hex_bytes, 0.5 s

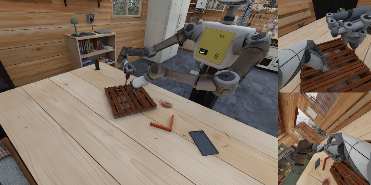R 30 379 797, 88 10 -46, -46 -2 -89, 0, tips 25 84 119, 25 83 97, 6 38 67, -12 34 63. L 14 492 743, -9 89 44, 91 -11 39, 0, tips 19 -46 122, 19 -57 124, 7 -47 74, -11 -44 67. Base. Camera 605, 5 57 82, 100 -9 0

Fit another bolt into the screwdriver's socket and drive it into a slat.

7C4809804800800800FEC800800800800800800800800800800800800800800800800800800FF5800800800800800800800800800800800800800800800
